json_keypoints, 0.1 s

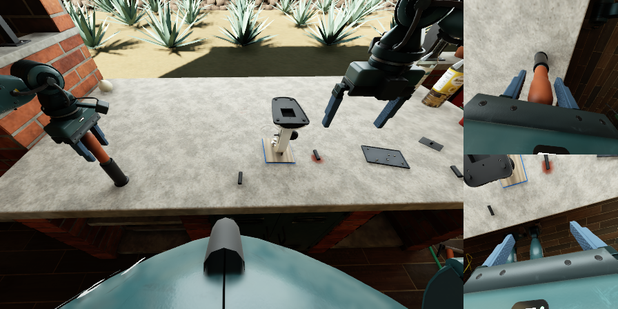R 430 -291 286, 0 0 -100, -5 -100 0, 110. L 482 382 163, 0 -1 -100, -100 9 0, 56. Base. Camera 109 -2 527, 68 -2 -73, -3 -100 0
{"right": {"points": [430.4, -290.4, 406.1, 433.5, -225.7, 286.0, 426.5, -355.5, 286.2]}, "left": {"points": [482.0, 382.5, 283.0, 444.0, 385.1, 163.0, 520.0, 377.9, 163.0]}, "base": [0.0, 0.0, 0.000]}

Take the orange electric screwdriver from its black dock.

{"left": {"points": [482.4, 382.4, 277.2, 444.4, 384.9, 157.2, 520.5, 377.7, 157.3]}}
